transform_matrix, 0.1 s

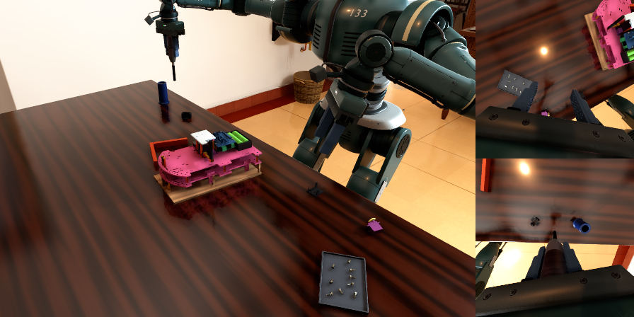R 320 -623 243, 0 0 -100, 25 -97 0, 32. L 445 244 258, 26 -22 -94, -65 -76 0, 64. Base. Camera 1031 685 634, -53 -67 -51, -78 62 0
right matrix: 0.967 0.255 -0.001 0.320 0.255 -0.967 0.002 -0.623 -0.001 -0.002 -1.000 0.243; gripper: 0.032
left matrix: 0.716 -0.649 0.258 0.445 -0.609 -0.761 -0.224 0.244 0.341 0.004 -0.940 0.258; gripper: 0.064
base: 0.000 0.000 0.000

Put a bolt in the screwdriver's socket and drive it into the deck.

right matrix: 0.967 0.255 -0.001 0.323 0.255 -0.967 0.002 -0.605 0.000 -0.002 -1.000 0.246; gripper: 0.000
left matrix: 0.720 -0.652 0.237 0.449 -0.617 -0.758 -0.210 0.257 0.317 0.005 -0.949 0.245; gripper: 0.026
